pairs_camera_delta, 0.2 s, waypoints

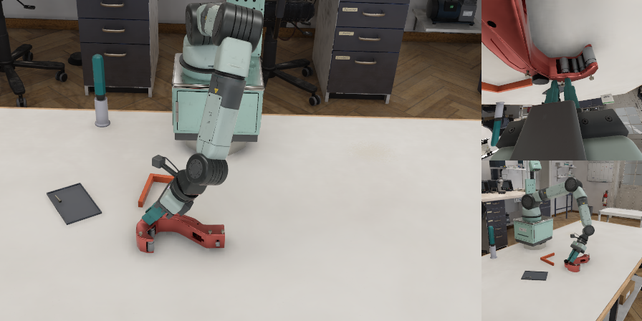R -222 136 1619, -65 52 56, -27 53 -80, 13. Camera 1091, 5 -83 -56

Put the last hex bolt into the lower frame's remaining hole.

position x=+1 y=-20 z=-14
